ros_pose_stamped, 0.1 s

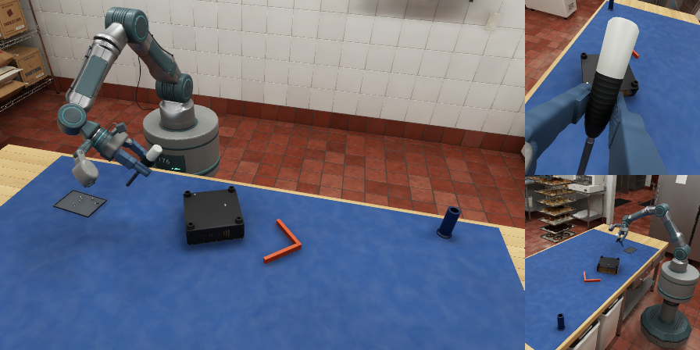R 603 164 208, -9 79 -61, 100 4 -8, 26. Base. Camera 1429 695 884, -79 -17 -59, -23 97 3
pose: {position: {x: 0.6027, y: 0.1636, z: 0.2083}, orientation: {x: -0.634, y: -0.635, z: -0.276, w: 0.343}}
gripper: {position: 0.0262}
base: {forward: 0.0000, left: 0.0000, turn_left: 0.000}

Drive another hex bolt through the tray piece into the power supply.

pose: {position: {x: 0.6013, y: 0.2019, z: 0.2202}, orientation: {x: -0.601, y: -0.618, z: -0.317, w: 0.396}}
gripper: {position: 0.0000}
base: {forward: 0.0000, left: -0.0001, turn_left: 0.000}
